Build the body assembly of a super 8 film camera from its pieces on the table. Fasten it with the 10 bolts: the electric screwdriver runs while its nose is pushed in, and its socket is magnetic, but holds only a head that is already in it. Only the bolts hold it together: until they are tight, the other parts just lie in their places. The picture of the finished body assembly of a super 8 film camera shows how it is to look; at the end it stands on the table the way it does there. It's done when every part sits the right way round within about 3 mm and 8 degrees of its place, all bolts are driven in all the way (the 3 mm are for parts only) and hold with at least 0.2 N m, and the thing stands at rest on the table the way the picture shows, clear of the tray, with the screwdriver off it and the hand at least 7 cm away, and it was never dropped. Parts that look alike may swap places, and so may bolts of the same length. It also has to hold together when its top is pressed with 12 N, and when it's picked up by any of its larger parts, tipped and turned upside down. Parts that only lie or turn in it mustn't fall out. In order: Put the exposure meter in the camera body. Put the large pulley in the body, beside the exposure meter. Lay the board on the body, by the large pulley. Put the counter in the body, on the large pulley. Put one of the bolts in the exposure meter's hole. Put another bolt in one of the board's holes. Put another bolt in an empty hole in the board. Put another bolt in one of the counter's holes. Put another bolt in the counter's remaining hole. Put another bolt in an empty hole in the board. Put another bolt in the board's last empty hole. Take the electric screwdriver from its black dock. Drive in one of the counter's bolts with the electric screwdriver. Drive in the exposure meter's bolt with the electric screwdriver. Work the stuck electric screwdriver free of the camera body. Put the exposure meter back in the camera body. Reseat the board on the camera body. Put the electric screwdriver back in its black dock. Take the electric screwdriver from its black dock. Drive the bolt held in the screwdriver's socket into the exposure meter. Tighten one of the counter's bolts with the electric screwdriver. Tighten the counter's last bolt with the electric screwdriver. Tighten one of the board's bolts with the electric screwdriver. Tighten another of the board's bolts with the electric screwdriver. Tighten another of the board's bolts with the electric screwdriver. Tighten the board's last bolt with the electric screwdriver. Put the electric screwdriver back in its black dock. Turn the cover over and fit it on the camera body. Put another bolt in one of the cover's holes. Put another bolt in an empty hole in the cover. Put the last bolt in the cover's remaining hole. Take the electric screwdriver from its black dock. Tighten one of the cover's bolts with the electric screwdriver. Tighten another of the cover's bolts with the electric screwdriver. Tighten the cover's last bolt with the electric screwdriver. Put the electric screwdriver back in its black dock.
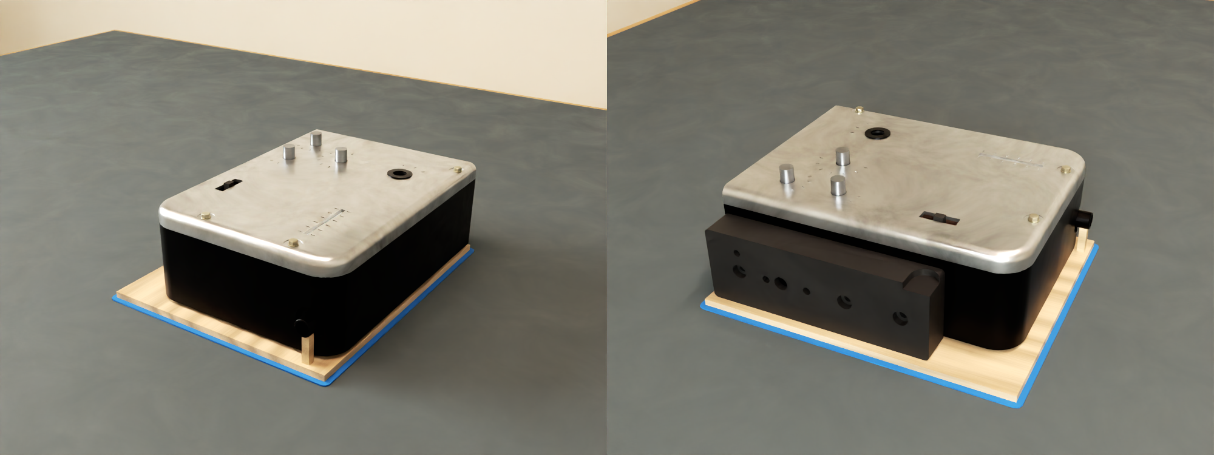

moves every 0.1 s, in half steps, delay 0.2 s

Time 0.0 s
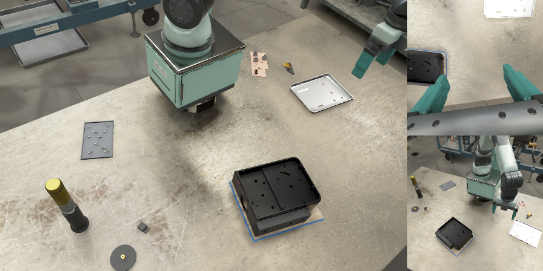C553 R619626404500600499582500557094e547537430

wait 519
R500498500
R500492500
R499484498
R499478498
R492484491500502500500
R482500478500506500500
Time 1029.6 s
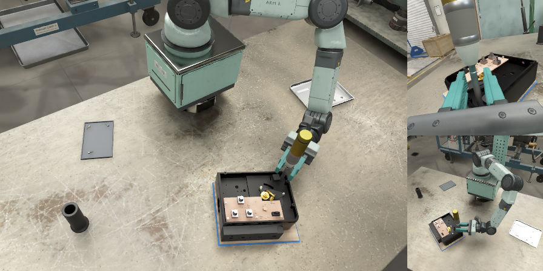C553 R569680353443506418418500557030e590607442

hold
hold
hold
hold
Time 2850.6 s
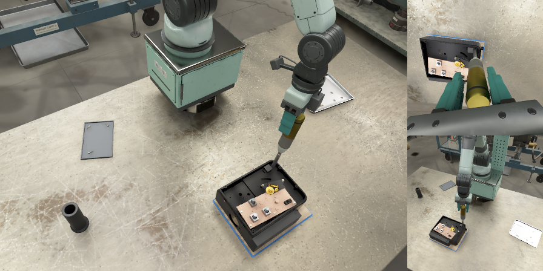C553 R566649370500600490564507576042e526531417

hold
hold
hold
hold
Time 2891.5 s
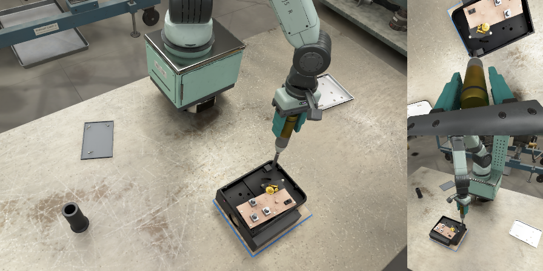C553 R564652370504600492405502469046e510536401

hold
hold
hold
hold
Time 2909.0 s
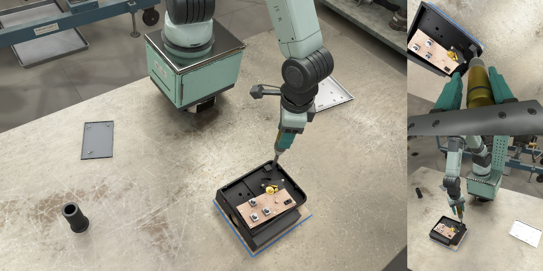C553 R563652364510599503514495599047e517535403

hold
hold
hold
hold
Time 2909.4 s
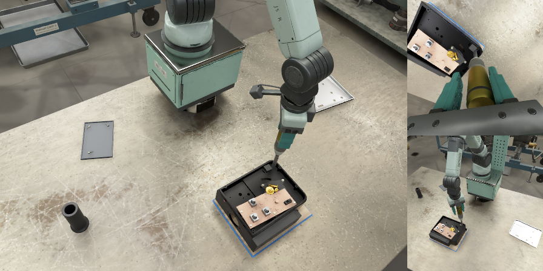C553 R563652364510599503514495599047e517535403

hold
hold
hold
hold
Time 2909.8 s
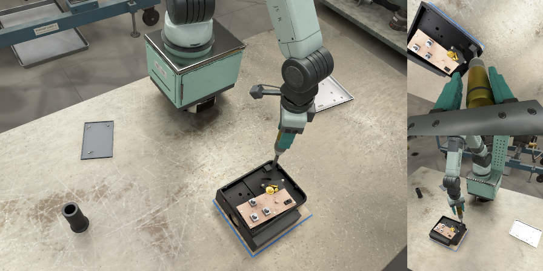C553 R563652364510599503514495599047e517535403

hold
hold
hold
R501500497500490500500
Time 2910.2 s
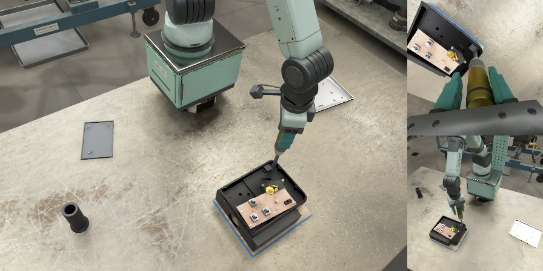C553 R563652364510599503514495599047e517535403

R501500494500476500500
R503500493503470501500
R503500493503470501500
R503500493501468502500
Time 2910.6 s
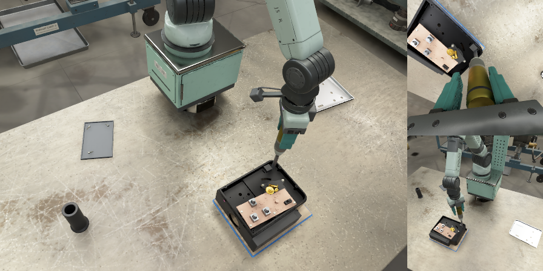C553 R563652364510599504503495600047e517536403

R503500493500468500500
R503500493502468499500
R503500493502468499500
R504500495502478499500
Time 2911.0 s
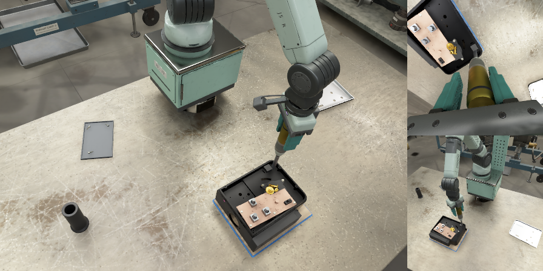C553 R564652363508599507479495598047e516538400

hold
hold
hold
hold
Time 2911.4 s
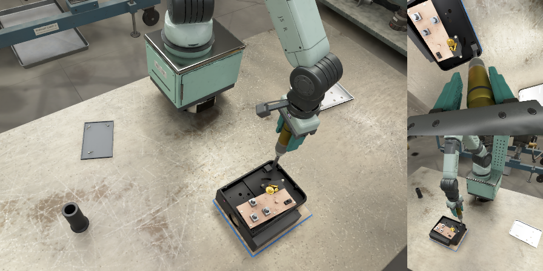C553 R564652363507599509467494594047e516539398

hold
hold
hold
hold
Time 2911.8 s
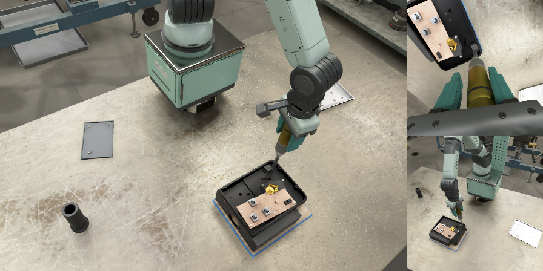C553 R564652363507599509467494594047e515539398

hold
hold
hold
hold
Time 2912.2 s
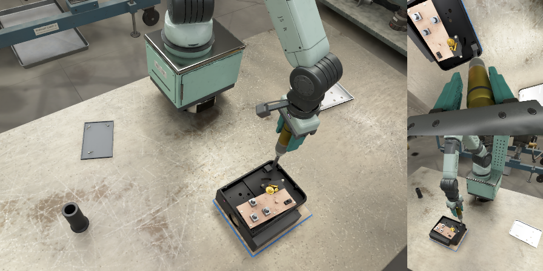C553 R564652363507599509467494594047e515539398

hold
hold
hold
hold
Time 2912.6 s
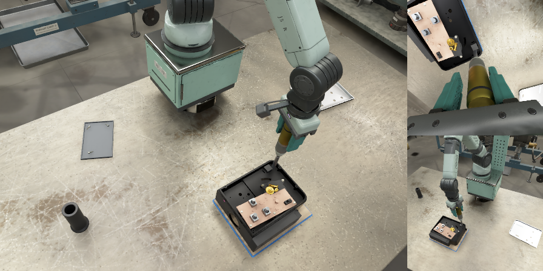C553 R564652362507599509467494594047e515539398

hold
hold
hold
R501502497501496502500
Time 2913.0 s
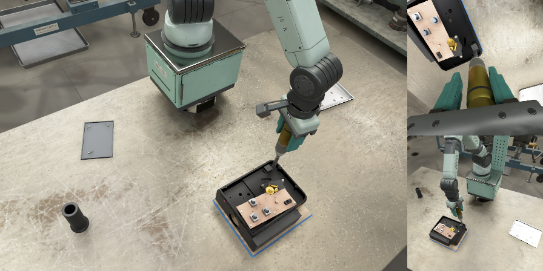C553 R564652362507599509467494594047e515539398

R503500498501482502500
R506500499500472500500
R506500499500468500500
R506500499500468500500
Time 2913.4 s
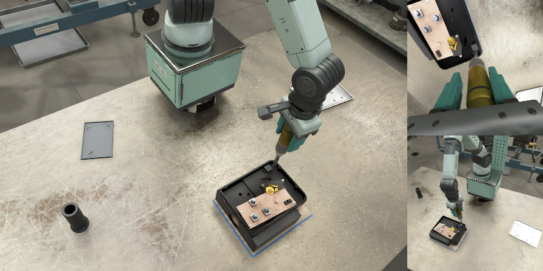C553 R564652362506599510459494591047e516539397

R506500499500468500500
R508500497501468502500
R508500497501468502500
R506500499500472500500
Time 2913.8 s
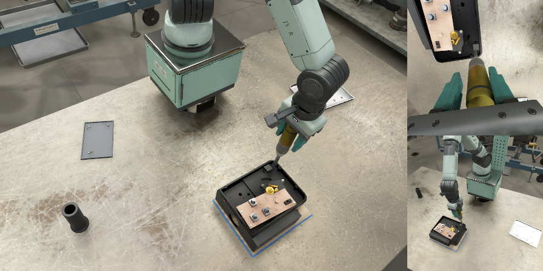C553 R565652362504599511439494579047e515541395

hold
R503500498500496500500
hold
hold
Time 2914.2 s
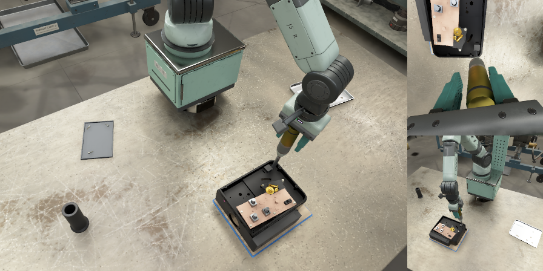C553 R566652362502599511427494569047e515542394

hold
hold
hold
hold
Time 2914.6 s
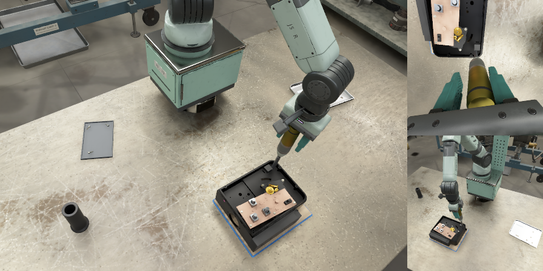C553 R566652362502599511427494568047e515542393

hold
hold
hold
hold
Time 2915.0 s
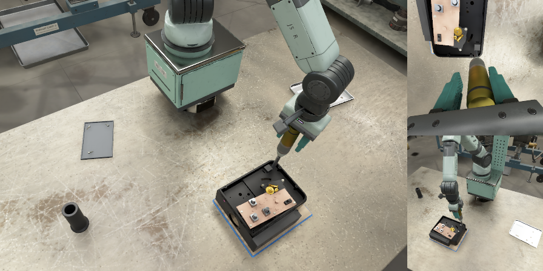C553 R566652362502599511427494568047e515542393

hold
hold
hold
hold
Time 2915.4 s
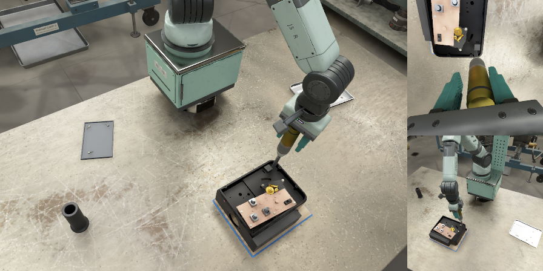C553 R566652362502599511427494568047e515542393

R500500500
hold
hold
R500500500
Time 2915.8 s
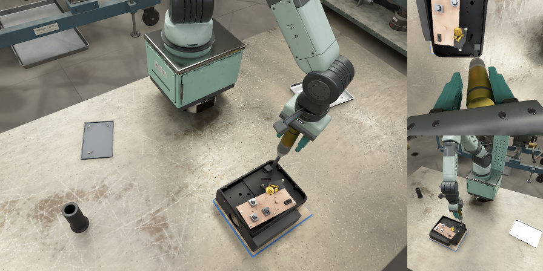C553 R566652362502599511427494568047e515542393

R497500502499500498500
R496500505
R494500506498500497500
R494500506
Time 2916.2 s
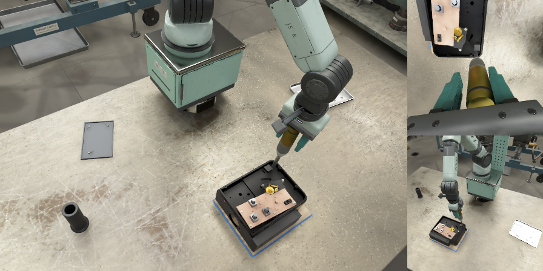C553 R566652362503599510427495568047e515542394

R494500506496500498500
R495500508
R496500505499502498500
R498500501
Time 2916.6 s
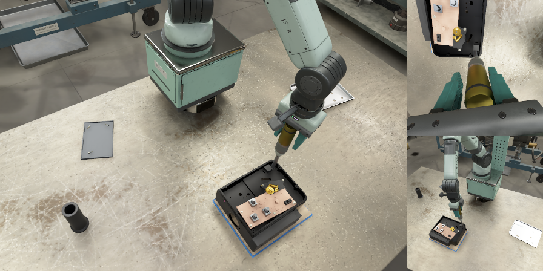C553 R565652364505600508427498568046e514540396

R500500500500500500500
hold
hold
hold
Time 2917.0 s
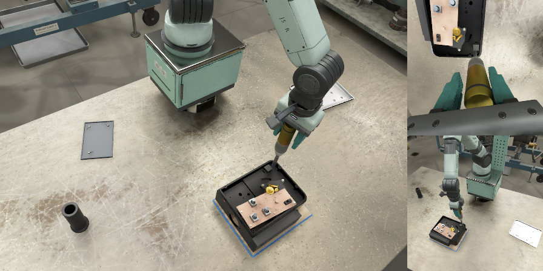C553 R564652364505600508427498569046e513539396

hold
hold
hold
hold
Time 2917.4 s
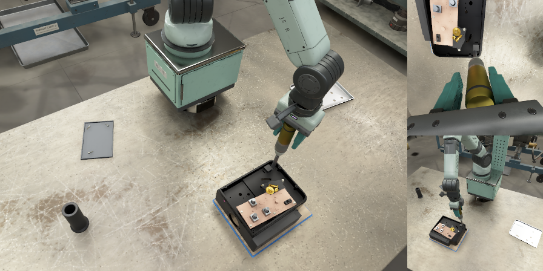C553 R564652364505600508427498569046e513539396

hold
hold
hold
hold
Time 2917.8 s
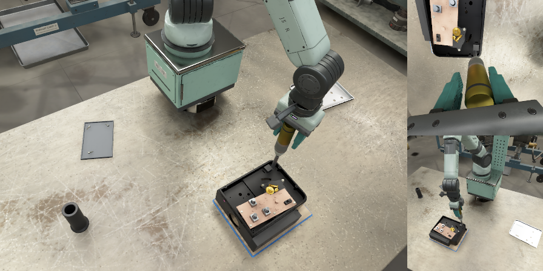C553 R564652364505600508427498569046e513539396

hold
hold
hold
hold
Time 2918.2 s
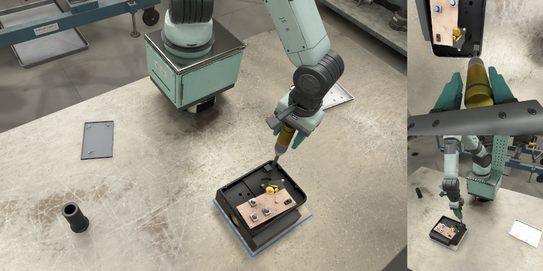C553 R564652364505600508427498569046e513539396

hold
hold
hold
hold
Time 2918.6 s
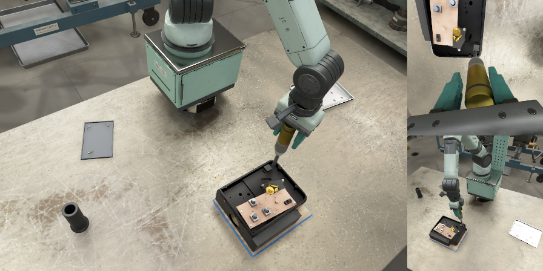C553 R564652364505600508427498569046e513539396

hold
hold
hold
hold
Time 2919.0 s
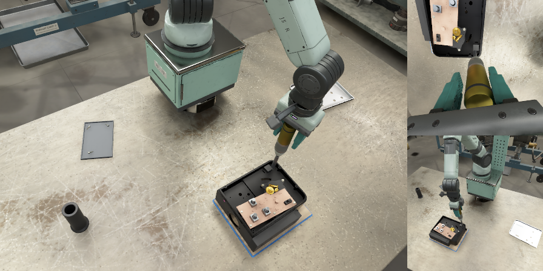C553 R564652364505600508427498569046e513539396

hold
hold
hold
hold
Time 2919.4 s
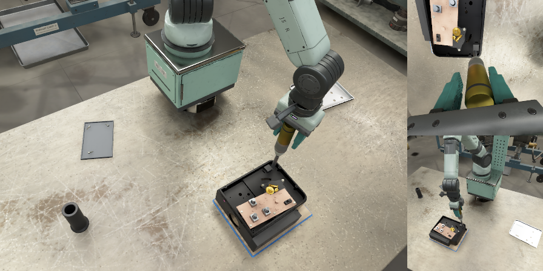C553 R564652364505600508427498569046e513539396

hold
hold
hold
hold
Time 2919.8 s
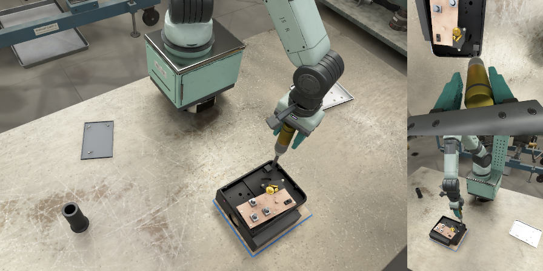C553 R564652364505600508427498569046e513539396

hold
hold
hold
hold
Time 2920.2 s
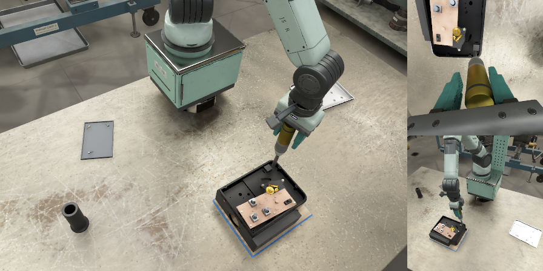C553 R564652364505600508427498569046e513539396

hold
hold
hold
hold
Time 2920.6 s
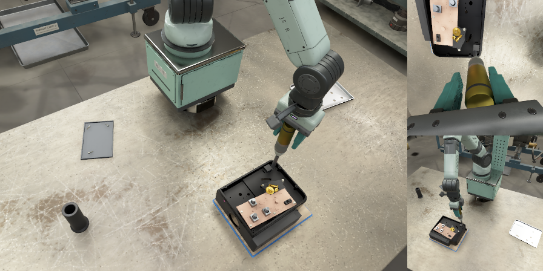C553 R564652364505600508427498569046e513539396

hold
hold
hold
hold
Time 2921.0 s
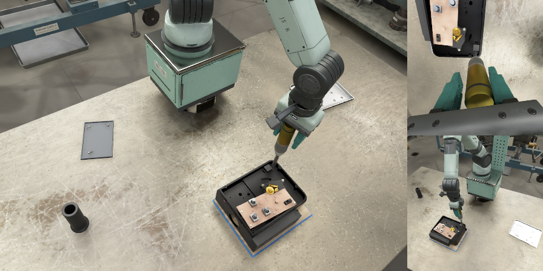C553 R564652364505600508427498569046e513539396

hold
hold
hold
hold
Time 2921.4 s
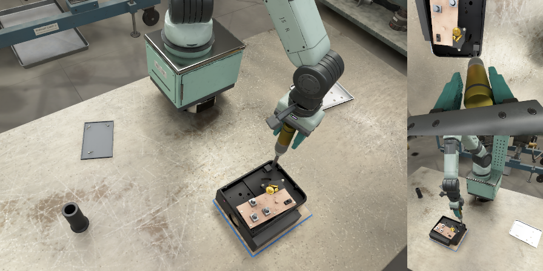C553 R564652364505600508427498569046e513539396

hold
hold
hold
hold
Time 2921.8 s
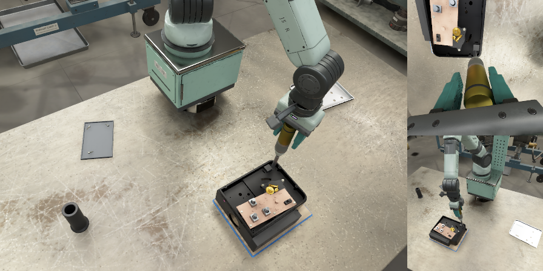C553 R564652364505600508427498569046e513539396

hold
hold
hold
hold
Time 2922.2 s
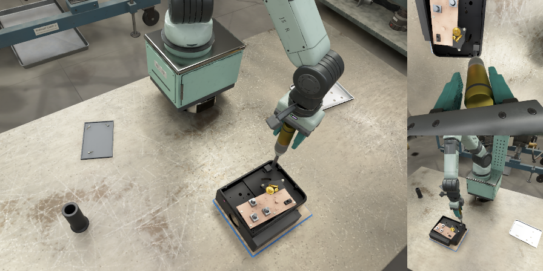C553 R564652364505600508427498569046e513539396

hold
hold
hold
hold
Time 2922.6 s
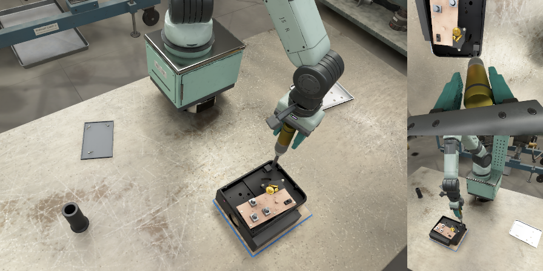C553 R564652364505600508427498569046e513539396

hold
hold
hold
hold
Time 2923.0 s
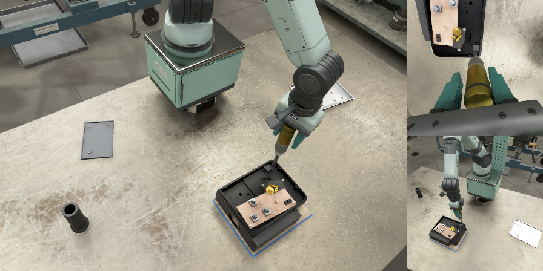C553 R564652364505600508427498569046e513539396

hold
hold
hold
hold
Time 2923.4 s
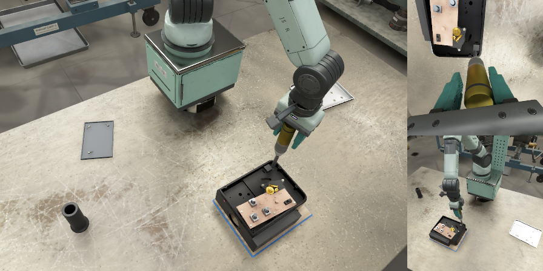C553 R564652364505600508427498569046e513539396

hold
hold
hold
hold
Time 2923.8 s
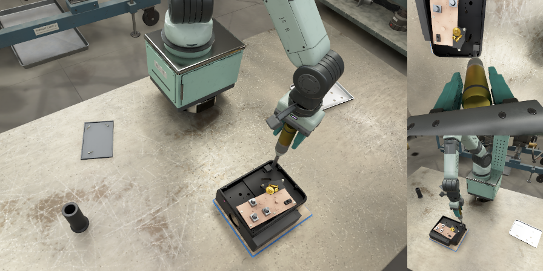C553 R564652364505600508427498569046e513539396

hold
hold
hold
hold
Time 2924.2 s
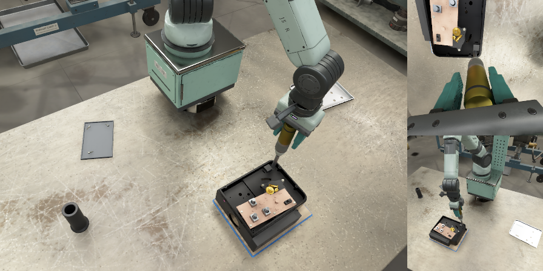C553 R564652364505600508427498569046e513539396

hold
hold
hold
hold
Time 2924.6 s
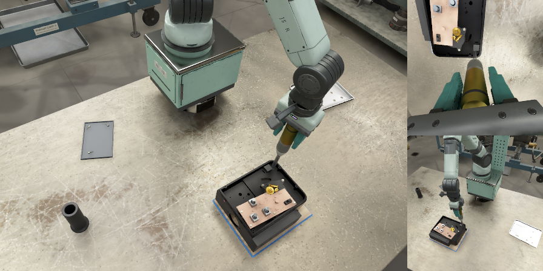C553 R564652364505600508427498569046e513539396

hold
hold
hold
hold
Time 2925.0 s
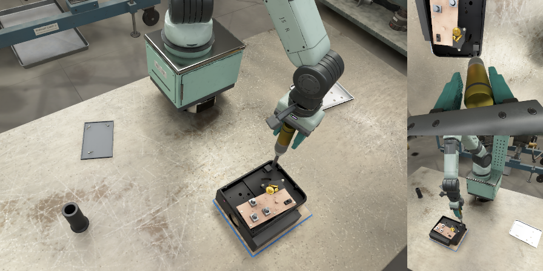C553 R564652364505600508427498569046e513539396

hold
hold
hold
hold
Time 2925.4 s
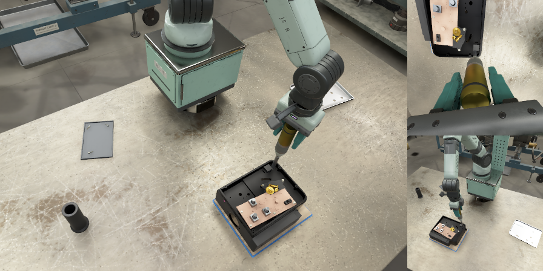C553 R564652364505600508427498569046e513539396

R500500500501516502500
R500500500502544503500
R500500500502562503500
R498500501502566503500
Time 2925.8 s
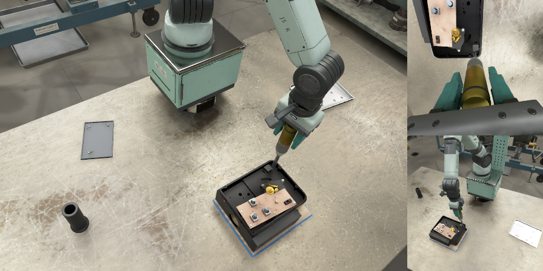C553 R564652364505600508439497579046e514539397

R500500500503566505500
R500500500503566505500
R500500500503566505500
R498500501505568504500
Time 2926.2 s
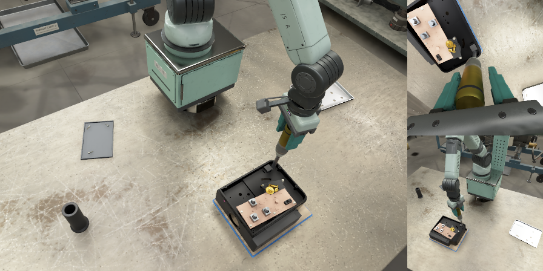C553 R564652364506600507478494597046e517538399

R500500500505566504500
R500500500503566505500
R500498500503566505500
R498498501503566505500
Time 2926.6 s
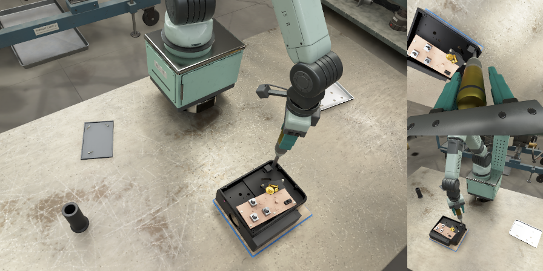C553 R564652364506600507528491596046e520537402

R500500500503566505500
R500500500502566503500
R500500500502566503500
R498500501505568504500
